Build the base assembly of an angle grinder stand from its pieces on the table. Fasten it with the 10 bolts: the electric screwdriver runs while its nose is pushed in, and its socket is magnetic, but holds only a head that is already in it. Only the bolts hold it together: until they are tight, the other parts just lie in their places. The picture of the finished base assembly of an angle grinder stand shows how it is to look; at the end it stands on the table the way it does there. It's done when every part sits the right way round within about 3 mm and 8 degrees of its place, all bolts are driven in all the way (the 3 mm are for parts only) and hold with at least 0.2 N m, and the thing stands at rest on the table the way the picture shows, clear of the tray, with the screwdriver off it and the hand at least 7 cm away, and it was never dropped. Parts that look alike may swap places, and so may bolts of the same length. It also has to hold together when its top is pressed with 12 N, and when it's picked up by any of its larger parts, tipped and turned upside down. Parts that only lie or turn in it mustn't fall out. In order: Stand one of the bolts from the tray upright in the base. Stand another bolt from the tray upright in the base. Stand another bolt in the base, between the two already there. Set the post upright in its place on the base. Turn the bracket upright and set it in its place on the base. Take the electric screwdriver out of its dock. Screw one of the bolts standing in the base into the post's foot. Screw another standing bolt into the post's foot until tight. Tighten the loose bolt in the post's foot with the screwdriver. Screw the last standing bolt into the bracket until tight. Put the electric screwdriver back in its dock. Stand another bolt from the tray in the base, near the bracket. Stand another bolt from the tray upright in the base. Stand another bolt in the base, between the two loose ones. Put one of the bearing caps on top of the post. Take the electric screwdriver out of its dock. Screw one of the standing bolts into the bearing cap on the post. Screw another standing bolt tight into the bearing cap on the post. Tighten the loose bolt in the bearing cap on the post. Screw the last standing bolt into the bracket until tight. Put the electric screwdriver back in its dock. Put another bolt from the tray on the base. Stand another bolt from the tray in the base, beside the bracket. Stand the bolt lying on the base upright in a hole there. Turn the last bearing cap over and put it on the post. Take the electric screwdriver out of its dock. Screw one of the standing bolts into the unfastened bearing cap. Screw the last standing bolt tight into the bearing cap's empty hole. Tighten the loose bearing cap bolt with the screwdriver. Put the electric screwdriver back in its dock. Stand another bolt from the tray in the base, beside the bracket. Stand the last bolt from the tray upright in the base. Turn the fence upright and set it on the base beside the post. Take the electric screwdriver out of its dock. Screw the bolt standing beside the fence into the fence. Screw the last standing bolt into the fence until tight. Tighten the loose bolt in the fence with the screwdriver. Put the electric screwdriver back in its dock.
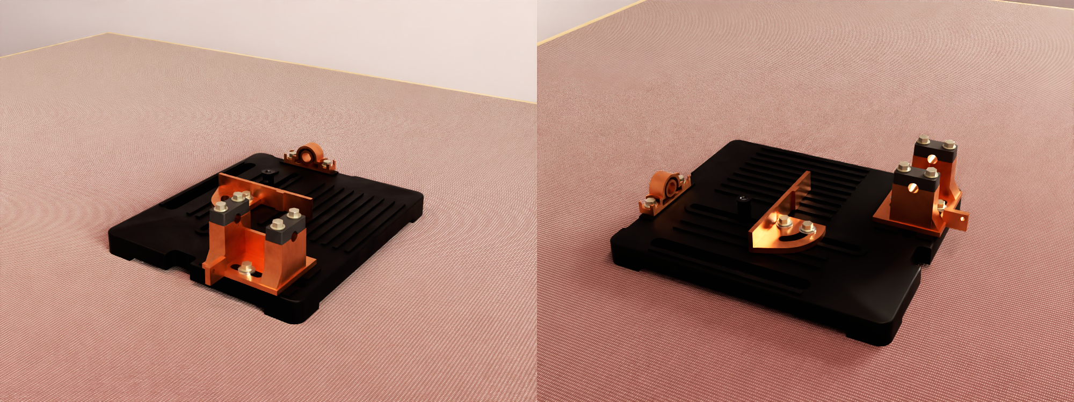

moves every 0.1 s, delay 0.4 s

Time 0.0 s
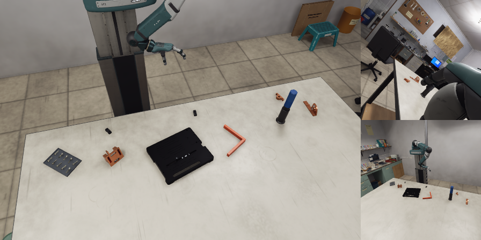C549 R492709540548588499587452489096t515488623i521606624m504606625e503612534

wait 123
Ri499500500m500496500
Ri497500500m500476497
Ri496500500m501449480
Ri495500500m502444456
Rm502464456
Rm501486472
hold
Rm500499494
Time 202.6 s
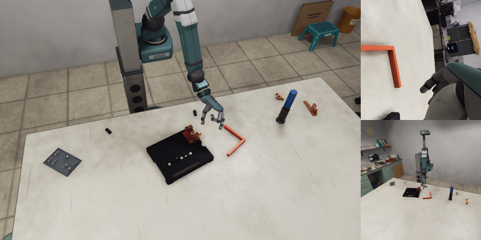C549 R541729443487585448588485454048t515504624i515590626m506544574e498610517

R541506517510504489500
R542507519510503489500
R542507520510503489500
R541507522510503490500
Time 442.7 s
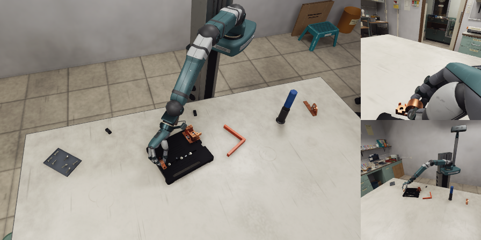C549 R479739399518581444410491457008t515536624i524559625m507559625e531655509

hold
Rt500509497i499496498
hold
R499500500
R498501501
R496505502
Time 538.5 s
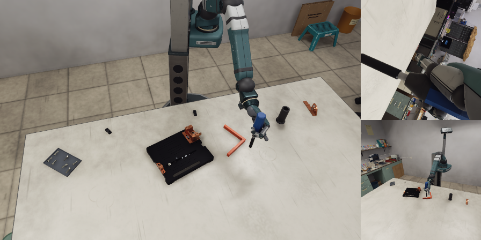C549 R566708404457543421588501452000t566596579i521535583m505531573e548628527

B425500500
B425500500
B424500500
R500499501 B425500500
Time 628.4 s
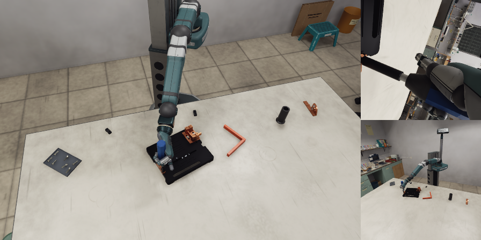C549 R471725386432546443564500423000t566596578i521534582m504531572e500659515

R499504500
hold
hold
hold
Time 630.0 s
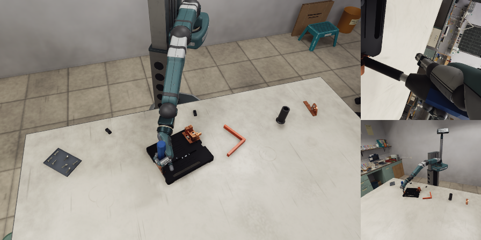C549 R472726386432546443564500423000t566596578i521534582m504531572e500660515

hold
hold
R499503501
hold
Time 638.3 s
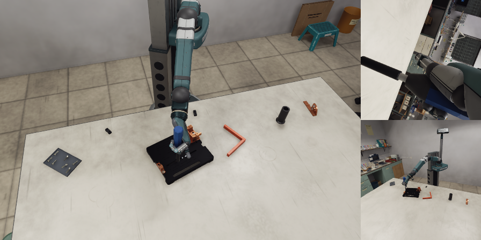C549 R494705387438546436572500431000t567596578i521534582m504531572e510639519

R551499511501493500500
R550497512500493499500
R550497514500493499500
R550498516501493499500
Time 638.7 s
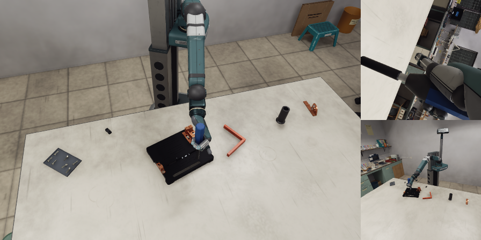C549 R515705390445546431578500438000t567596578i521534582m504531572e518635521

R549499518501493500500
R547499519501493500500
R546499520501493500500
R546498520501493499500
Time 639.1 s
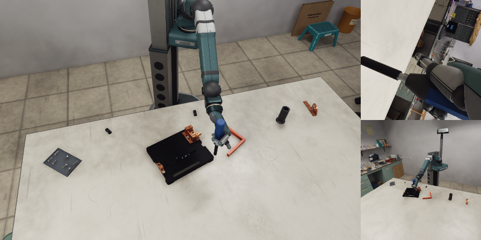C549 R535705395452546425584500446000t567596578i521534582m504531572e526631523

R546499520501493499500
R546499521501493499500
R545500522501493500500
R544501524501493500500
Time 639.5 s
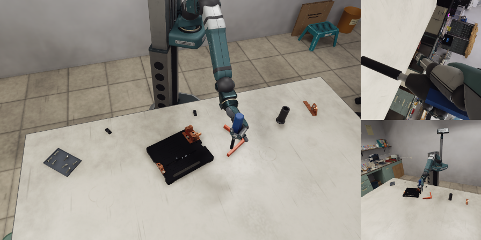C549 R554704402460546421589500455000t567596578i521534582m504531572e533627527

R543500524501493500500
R541500525501493499500
R539500526501493499500
R539499528501493500500
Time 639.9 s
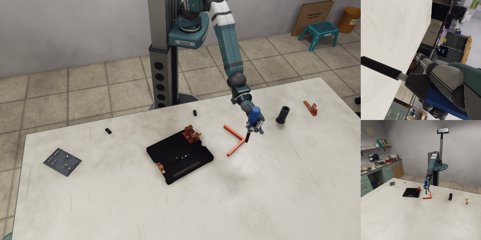C549 R575705411469547417594500465000t567596578i521534582m504531572e539625530

R540498529501493500500
R539497530500493500500
R537499530501493500500
R536499530501493500500
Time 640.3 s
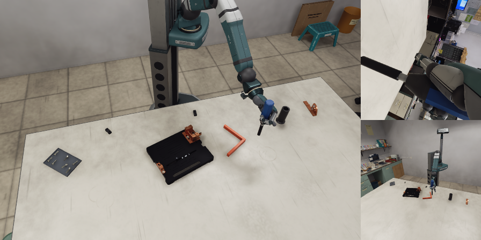C549 R589705420476547415596500473000t567596578i521534582m504531572e545622535

R535499530501493500500
R534499532501493500500
R533499534501493499500
R532499535501493499500
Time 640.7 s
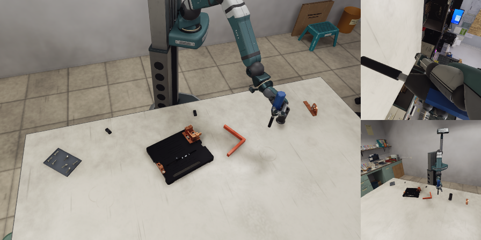C549 R604705432484547413598501483000t567596578i521534582m504531572e550619540

R531500535501493500500
R529500534501493500500
R528499533500493500500
R523499528501494500500
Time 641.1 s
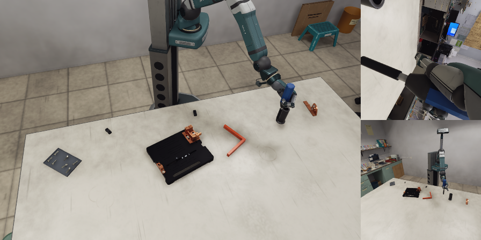C549 R618705444493547412600500492000t567596578i521534582m504531572e555617545

R516500521501496500500
R509500512
R505500506501499500500
hold
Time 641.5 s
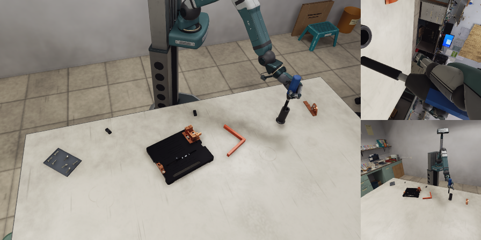C549 R630705458501547412600501502000t567596578i521534582m504531572e559615550

hold
hold
hold
hold
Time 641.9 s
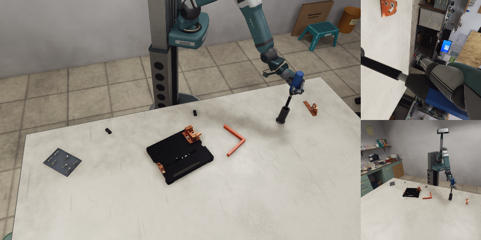C549 R633705462504547412600500505000t567596578i521534582m504531572e559615551

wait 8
R500502500
R500506500
R500513500
R500518500
R500523500
R500525501
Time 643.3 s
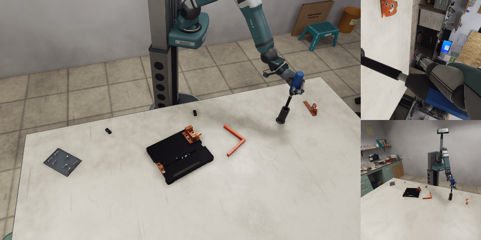C549 R633707462504547412600501504000t567596578i521534582m504531572e560616550

R500521501
R500515501
R501507501
R501503501
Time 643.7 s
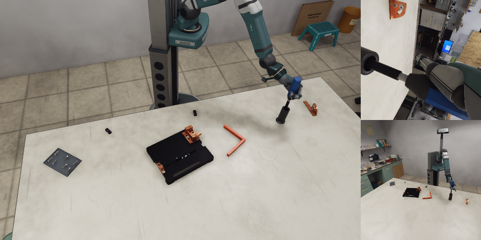C549 R633716461503548412600501504000t567596578i521534582m504531572e563621547

hold
R500499501
hold
hold
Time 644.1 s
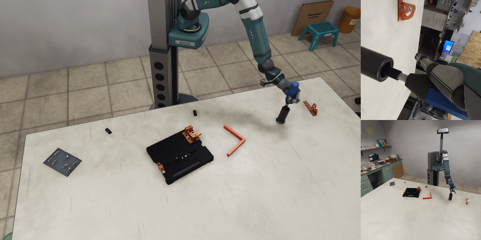C549 R633720461504547412600501504000t567596578i521534582m504531572e564624546

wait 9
R500501501
R500505501
R500510500
R501516500
R501517501
R501514502
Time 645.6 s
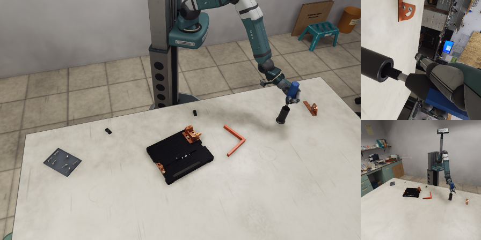C549 R633721461504547412600501504000t567596578i521534582m504531572e564625546

R501509501
R500505501
R500502501
hold
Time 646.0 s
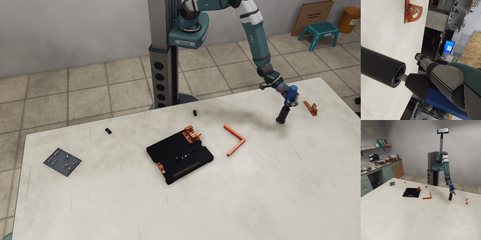C549 R633727461504547412600501504000t567596578i521534582m504531572e566629544

hold
hold
hold
hold
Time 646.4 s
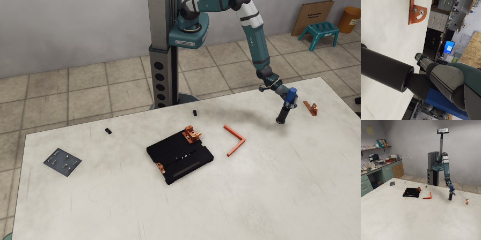C549 R634729461504548412600501504000t567596578i521534582m504531572e566630543

hold
hold
hold
R500500500
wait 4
R500501500
R499503500
R499504500
Ri501500489
R499504500
hold
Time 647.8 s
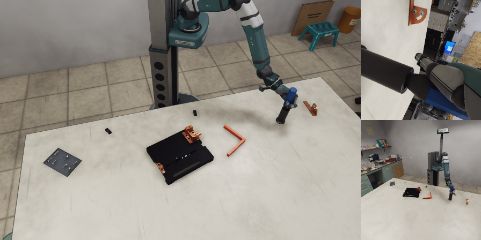C549 R634729461504548412600501504000t567596578i521534582m504531572e566630543

hold
hold
hold
hold
R497505498498500500500t498500501i501499491m501501491
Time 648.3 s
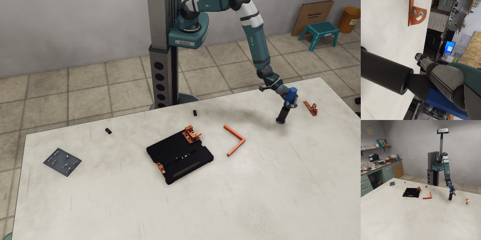C549 R634729462504549413600501505000t567595578i520533582m504531572e567630544

Ri501504498m501505501
Ri501522515m501520524
Rt499500501i502541522m501547538
Rt499500501i502543518m500546532
Rt499500501i502532509m500532516
R499499499i501514502m500515504
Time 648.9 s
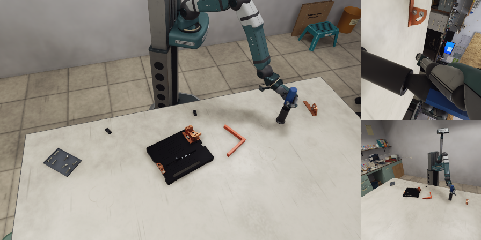C549 R634729462504548412600501505000t565596579i521538586m505535578e567631544

Ri500503500m500507501
Ri500499500
hold
hold
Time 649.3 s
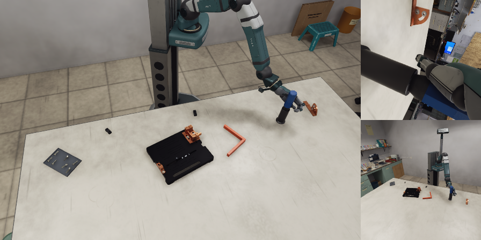C549 R634731461504547412600501505000t564596580i523581605m505579610e567631543

hold
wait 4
R502500503
R505500511500498500500
R510499521500497500500
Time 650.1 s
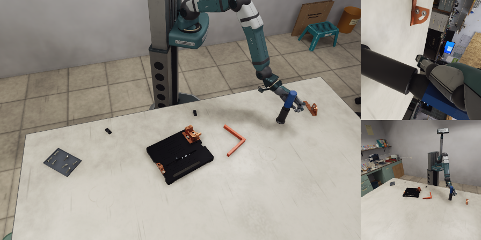C549 R634731461504547412600501505000t564596580i523580605m505584611e567631543

R516499532500495500500
R520499539500493500500
R521500541500493500500
R519500537500493500500
R516501530500494500500
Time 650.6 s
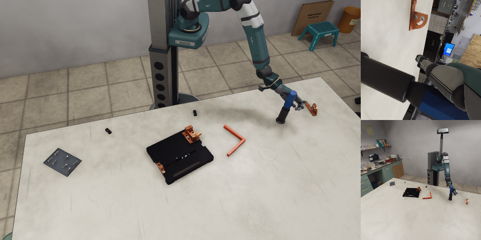C549 R637730467507547412600501508000t564596580i523580605m505584611e569630546

R512501521500496500500
R506501511
R503500504
hold
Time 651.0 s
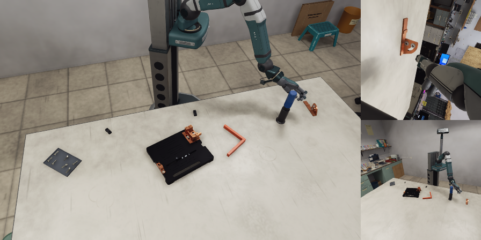C549 R645730483515547413598501518000t564596580i523580605m505584611e572627552

hold
hold
hold
hold
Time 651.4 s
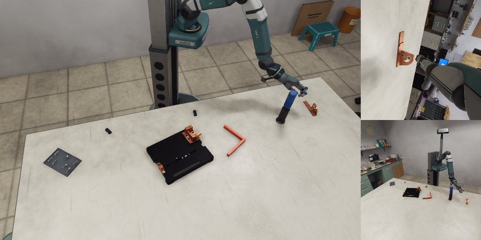C549 R647731487518547414598501520000t564596580i523580605m505584611e573627553

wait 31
Rt503498501i500501502
Rt511480513i498506511m500491497
Rt507449532i495515518m500473486
Rt481420542i494518517m501464474
Rt444413532i494514509m501471472
Rt445438515m501486480
Rt466465500i498504499
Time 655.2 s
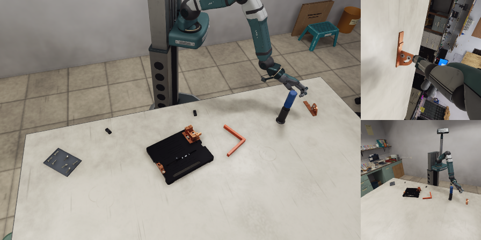C549 R647731487518547414598501520000t575567600i520592620m505566603e573627553

Rt489485497m500498494
Rt494494498m500498495
hold
hold
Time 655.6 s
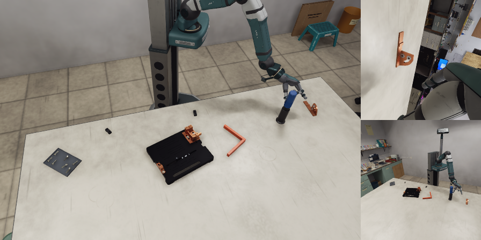C549 R647731487518547414598501520067t521492624i515603625m506545579e573627553

hold
hold
hold
hold
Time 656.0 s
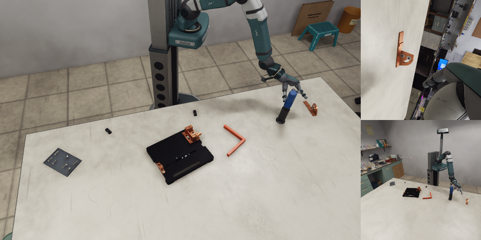C549 R647731487518547414598501520071t516488623i515605624m506544574e573627553

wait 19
R500500501 B500500503
R503500505500499500500 B500500512
R510500514500497500500 B500500526
R518499525500495500500 B500500541
R521499532500494500500 B500500553
R519500534500494500500 B500500563
R515500532500494500500 B500500571
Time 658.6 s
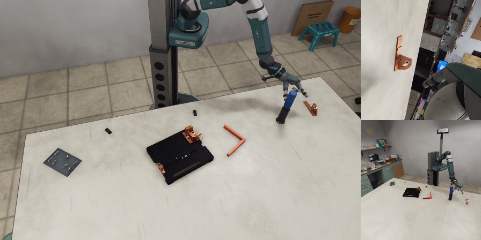C549 R655731497524547415596501527071t515488623i515605624m506544574e575627557

R512500528500495500500 B500500577
R508500522500496500500 B500500579
R504500515 B500500579
R501500507 B500500576
